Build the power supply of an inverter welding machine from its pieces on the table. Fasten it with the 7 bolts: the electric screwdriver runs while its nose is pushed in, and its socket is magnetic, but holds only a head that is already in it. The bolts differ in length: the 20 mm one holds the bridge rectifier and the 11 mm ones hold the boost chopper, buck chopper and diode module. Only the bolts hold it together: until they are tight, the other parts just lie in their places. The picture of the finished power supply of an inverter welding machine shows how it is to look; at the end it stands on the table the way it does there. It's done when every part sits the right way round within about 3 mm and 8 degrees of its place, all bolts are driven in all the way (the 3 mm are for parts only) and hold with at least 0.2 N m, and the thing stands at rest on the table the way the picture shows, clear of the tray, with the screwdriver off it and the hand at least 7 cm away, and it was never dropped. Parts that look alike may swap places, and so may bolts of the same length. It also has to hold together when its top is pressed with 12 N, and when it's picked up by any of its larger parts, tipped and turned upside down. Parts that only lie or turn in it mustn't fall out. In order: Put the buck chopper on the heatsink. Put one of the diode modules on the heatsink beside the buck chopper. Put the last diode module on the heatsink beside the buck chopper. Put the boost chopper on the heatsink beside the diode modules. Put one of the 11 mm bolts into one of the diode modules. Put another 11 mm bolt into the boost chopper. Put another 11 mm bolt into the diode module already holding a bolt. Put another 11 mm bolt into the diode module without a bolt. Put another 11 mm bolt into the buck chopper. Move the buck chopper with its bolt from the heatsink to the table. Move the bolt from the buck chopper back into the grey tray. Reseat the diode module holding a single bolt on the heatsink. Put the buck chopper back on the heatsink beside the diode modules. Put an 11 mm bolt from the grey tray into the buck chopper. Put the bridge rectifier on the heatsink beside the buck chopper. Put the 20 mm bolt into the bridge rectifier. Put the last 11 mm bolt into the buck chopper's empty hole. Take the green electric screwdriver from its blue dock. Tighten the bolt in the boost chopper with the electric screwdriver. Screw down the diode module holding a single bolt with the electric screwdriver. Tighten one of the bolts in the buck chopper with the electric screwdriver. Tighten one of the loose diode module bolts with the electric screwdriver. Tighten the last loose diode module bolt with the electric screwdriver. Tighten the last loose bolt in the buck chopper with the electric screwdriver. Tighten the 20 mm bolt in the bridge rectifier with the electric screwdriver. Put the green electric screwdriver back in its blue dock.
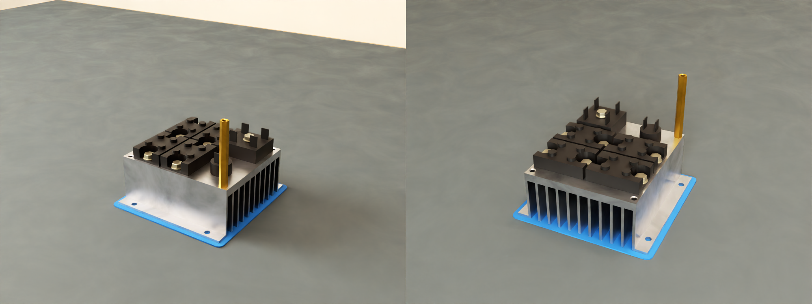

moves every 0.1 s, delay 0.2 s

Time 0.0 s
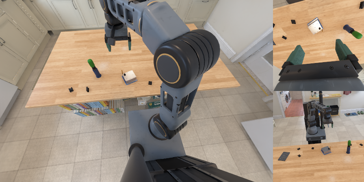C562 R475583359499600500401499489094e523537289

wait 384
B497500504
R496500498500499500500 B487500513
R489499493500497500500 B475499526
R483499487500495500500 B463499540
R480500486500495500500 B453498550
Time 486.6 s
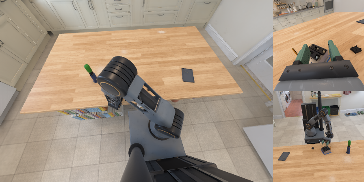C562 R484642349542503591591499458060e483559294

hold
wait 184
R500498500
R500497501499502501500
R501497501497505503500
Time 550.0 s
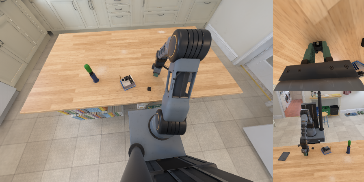C562 R541660376500600499466500406025e538549317

R500503500
R501503500
R501503500
R500503500
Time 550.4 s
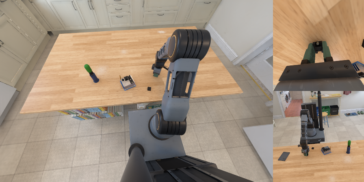C562 R541661376500600499466500406025e538550318

hold
R500502500
R500502500
R500502500
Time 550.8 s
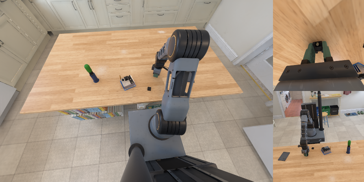C562 R541662376500600500466500406025e538550318

R500502500
R500503499
R499502500
R500500500
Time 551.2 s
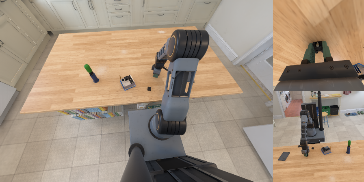C562 R541663376500600499466500406025e538551319

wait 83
R500500500500500500535
hold
hold
hold
hold
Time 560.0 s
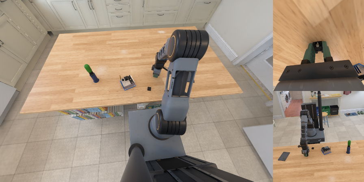C562 R541663376500600499466500406025e538551319

hold
hold
hold
hold
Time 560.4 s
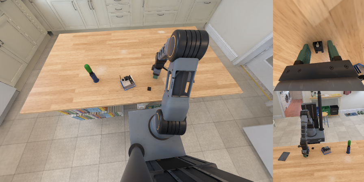C562 R541663376500600499466500406056e538551319

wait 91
R499498499
R499495499
R500491500499502501500
R501489502499505501476
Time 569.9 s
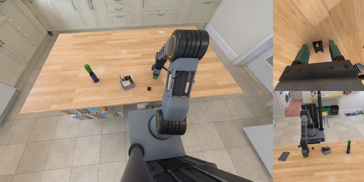C562 R540663376500600500466500406060e538550318

R501488505499511502500
R501489507498516504500
R501492509496522506500
R501494511494527507500
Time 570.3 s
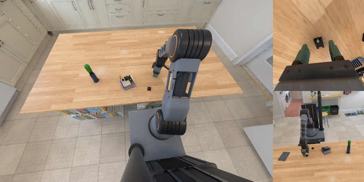C562 R541658377497600498456497410054e538549317

R501495512494530508500
R500496512493531508500
R500496512492531509500
R500497512492530509500
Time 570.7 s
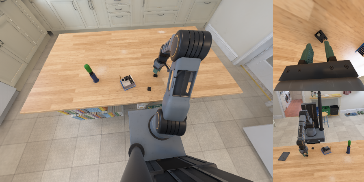C562 R541655381485599494425484436036e541551319

R502496512491529509500
R502496511490528510500
R503496509489528510500
R503497506488528510500
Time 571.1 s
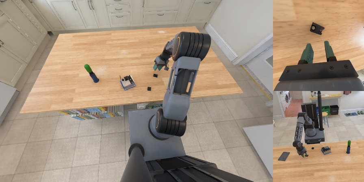C562 R541653387468594491408467477036e545555324

R503497503486527511500
R504498499484527512500
R503498494482526512500
R502499490481526513500
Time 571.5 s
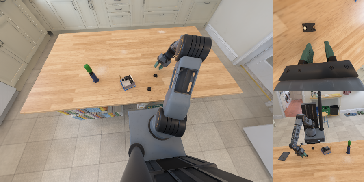C562 R542652389450586490415453523036e550560327

R500499488480525513500
R499498487478523514500
R498497486477522515500
R498497487476521515500
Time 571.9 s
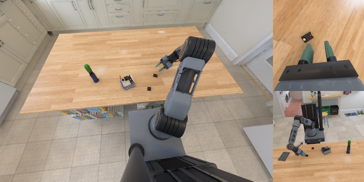C562 R543651385431571490441452565036e555562327

R498497487476520515500
R498498488476519516500
R499500489477517515500
R499502491479514513500
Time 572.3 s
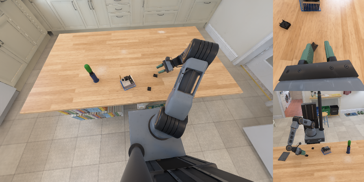C562 R542650379414550493475471592036e560565328

R499504493483511511500
R499505494488507508500
R500506496494504505500
R500505499
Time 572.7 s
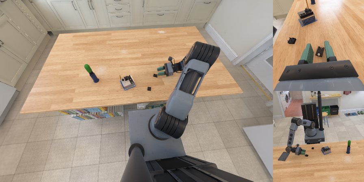C562 R542651376405532499497496600036e565569329

hold
R500501500500500500500
hold
hold
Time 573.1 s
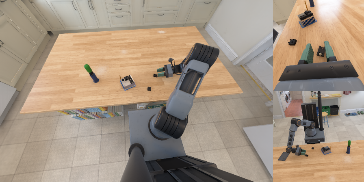C562 R542653375404529500500500600036e566571329

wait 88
R500500500500500500478
hold
R500501500
R500503500
R500504500
R500504500
